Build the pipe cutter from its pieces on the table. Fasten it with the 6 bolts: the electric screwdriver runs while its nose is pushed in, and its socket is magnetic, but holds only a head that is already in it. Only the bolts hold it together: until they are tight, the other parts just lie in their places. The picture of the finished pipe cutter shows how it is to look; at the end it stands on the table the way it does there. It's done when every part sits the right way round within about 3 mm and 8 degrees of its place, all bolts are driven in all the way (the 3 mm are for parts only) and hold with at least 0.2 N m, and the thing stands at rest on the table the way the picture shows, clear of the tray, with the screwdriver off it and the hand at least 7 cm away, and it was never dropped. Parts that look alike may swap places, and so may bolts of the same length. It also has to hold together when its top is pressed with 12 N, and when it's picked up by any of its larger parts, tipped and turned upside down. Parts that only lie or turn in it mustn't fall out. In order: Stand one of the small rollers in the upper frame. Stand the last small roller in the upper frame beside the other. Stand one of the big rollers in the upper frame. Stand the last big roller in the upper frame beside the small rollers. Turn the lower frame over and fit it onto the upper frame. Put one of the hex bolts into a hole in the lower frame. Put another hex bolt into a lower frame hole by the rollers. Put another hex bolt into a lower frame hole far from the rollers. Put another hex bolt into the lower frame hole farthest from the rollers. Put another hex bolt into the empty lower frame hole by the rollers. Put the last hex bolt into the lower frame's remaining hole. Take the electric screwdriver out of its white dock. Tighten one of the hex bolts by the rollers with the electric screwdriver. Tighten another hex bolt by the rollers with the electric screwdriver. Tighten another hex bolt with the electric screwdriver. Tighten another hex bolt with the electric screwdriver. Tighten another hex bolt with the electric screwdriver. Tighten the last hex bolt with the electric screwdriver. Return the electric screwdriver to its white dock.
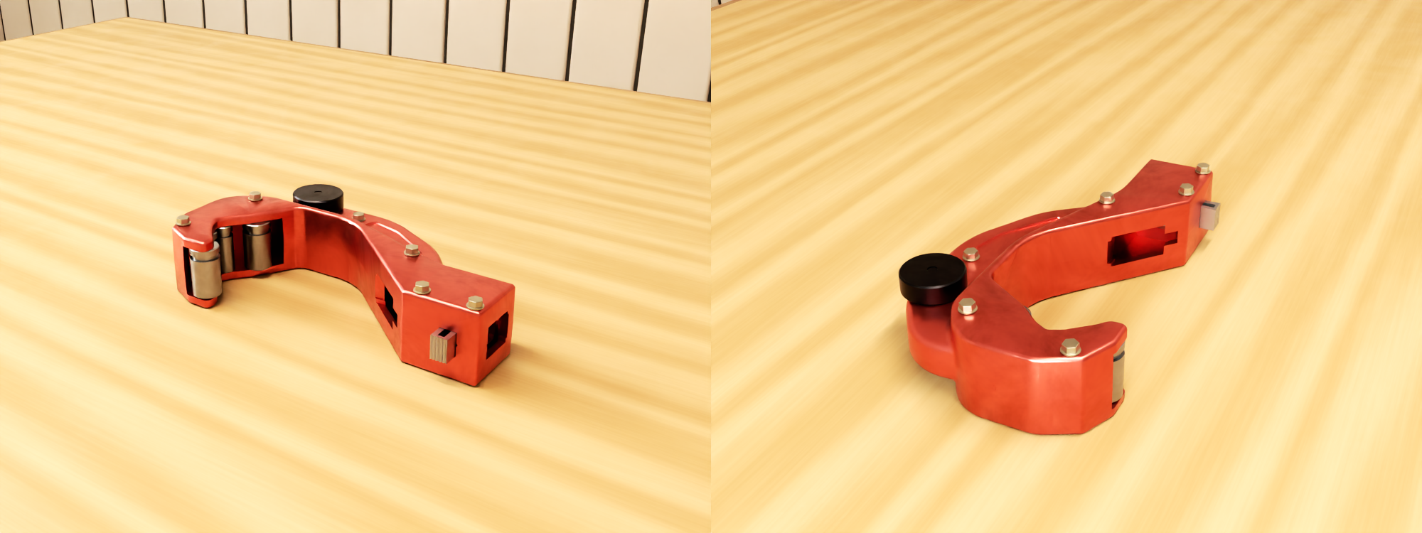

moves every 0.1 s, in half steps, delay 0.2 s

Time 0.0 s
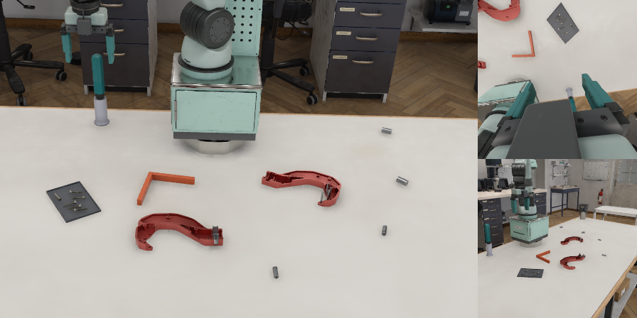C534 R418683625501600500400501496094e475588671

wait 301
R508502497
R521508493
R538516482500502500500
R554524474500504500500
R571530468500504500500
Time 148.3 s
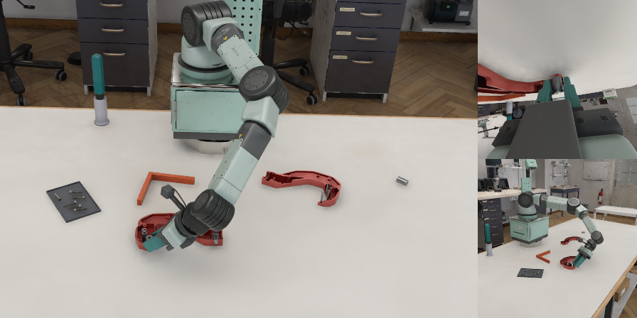C534 R463768552436571530458500409023e528686600

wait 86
R500496500
R500486500
R500472500
R498456501
R504448505
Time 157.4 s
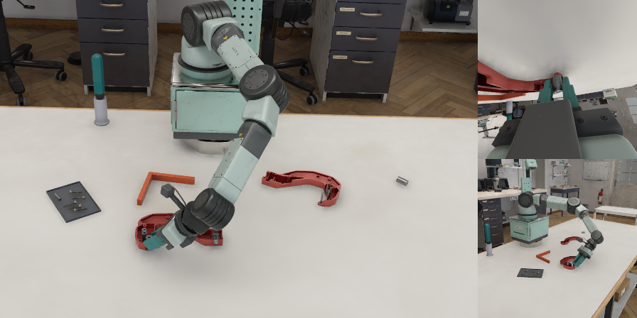C534 R463767552436571530458500409023e528685600

R516444509499494496500
R535450515497484492500
R561464527495472485500e570422552
R579482537495462481500
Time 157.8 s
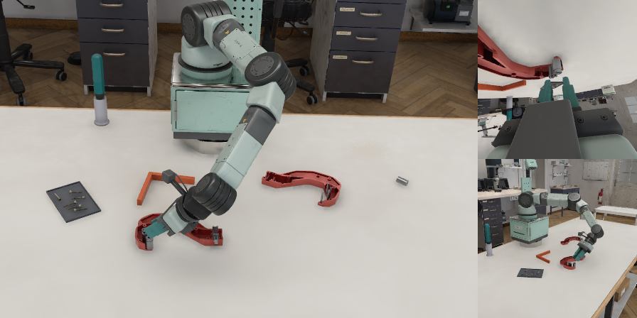C534 R464756553436572528460500408023e532676602

R588494543496458478500
R593500545496456476500
R590502542498456477500
R591504540503456478500
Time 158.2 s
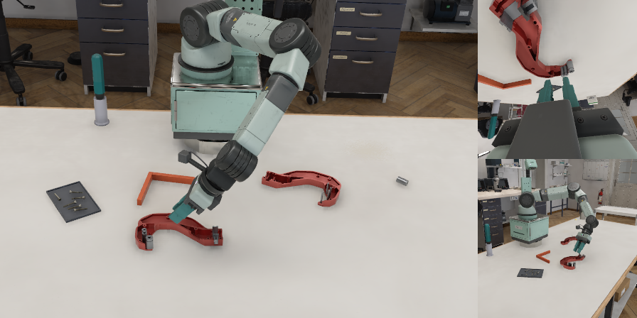C534 R480751560442581509485500401023e546658614

R594504543505458477500e503430544
R594502543505458479500
R590500542506458481500
R590498542508456480500
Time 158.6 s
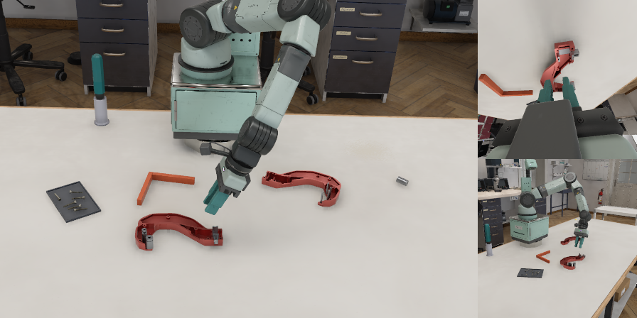C534 R497752568454589494514500401023e549640625

R588498545508456482500
R589500547509458484504
R591502546510458486500
R588504545512456487500
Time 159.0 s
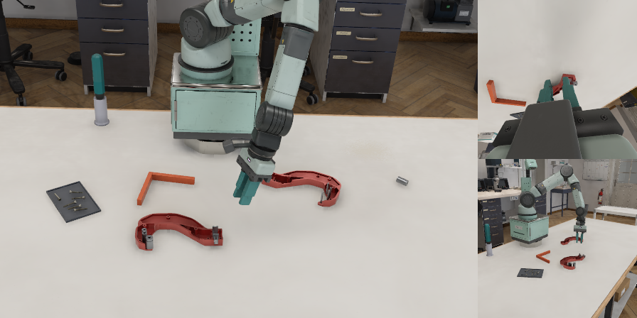C534 R517752577471595486546500411023e545628631

R587504547512456487500
R587504547511456490500e497488510
R589502547512456492500
R595500546512456493500
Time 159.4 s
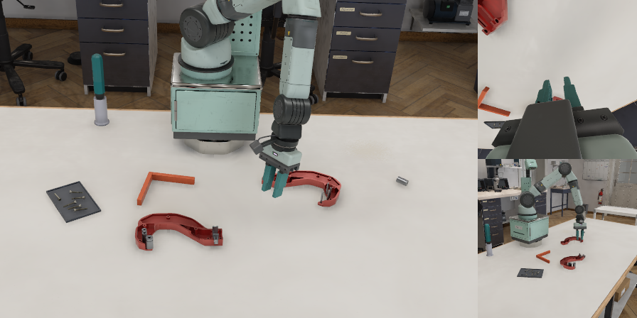C534 R539753588488598487575500434027e542622633

R591500542511458494503
R591504542511456494500e519510510
R587506541509456497500
R590504542508458499500
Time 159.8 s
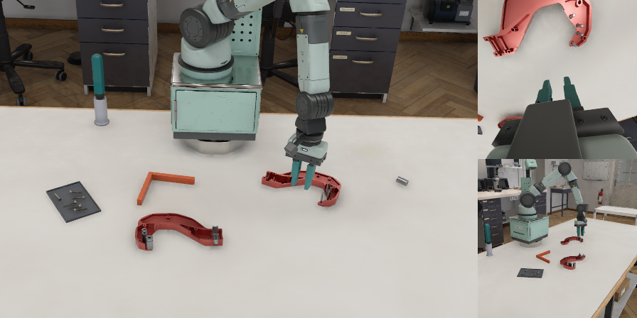C534 R559753598496600492592500462027e544622636

R591502540508458499504
R591500540506456498505
R592500543504456499500
R592502548502456499500
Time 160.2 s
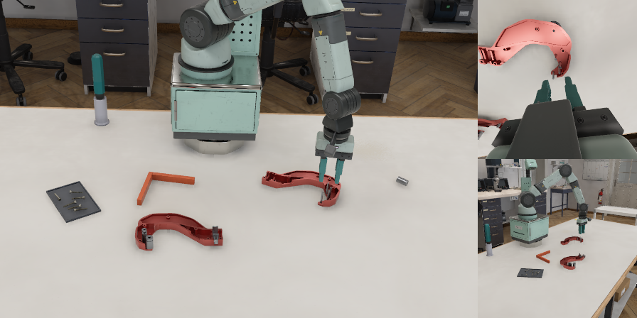C534 R576754606499600497599501489031e550625639

R591502546502456499500
R592502548500458500500e538530529
R591502546500458500500
R590504544500458500504
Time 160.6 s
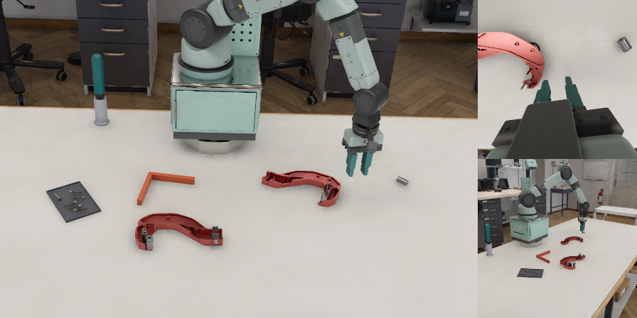C534 R599754617500600500596500527032e557630643

R591506542499456498500
R586508539499458498500e533548522
R577516536500462500500
R565526532500468500500
